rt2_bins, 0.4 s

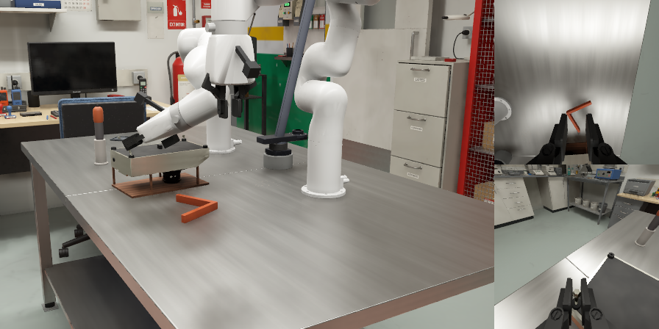R 541 110 159, 62 -64 -46, -70 -71 4, 11. L 442 481 291, 0 0 -100, 100 0 0, 25. Camera 983 1499 439, -48 -84 -23, -87 50 0

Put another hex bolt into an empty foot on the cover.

0 123 133 123 91 92 131 235 128 128 128 128 128 128 183
